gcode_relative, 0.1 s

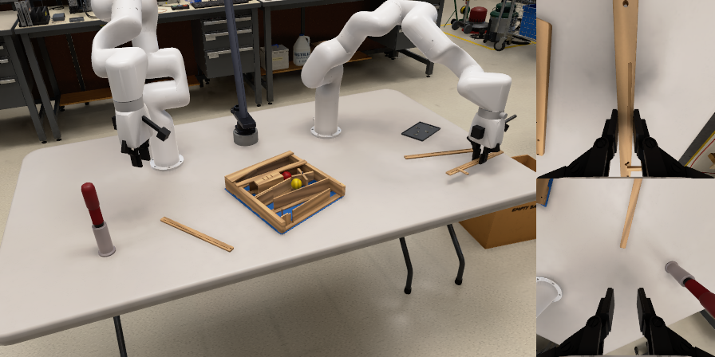R 403 -420 230, 0 -1 -100, 77 -63 0, 31. L 542 680 63, 1 0 -100, 98 20 1, 19. Camera 1566 -414 833, -81 26 -53, 33 94 -4

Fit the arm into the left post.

T1 G91 G1 X1.8 Y4.8 Z0.0 A-1.1 B1.2 C-2.3 S35.0
T2 G91 G1 X-0.1 Y0.0 Z5.1 A0.0 B0.0 C0.0 S8.2
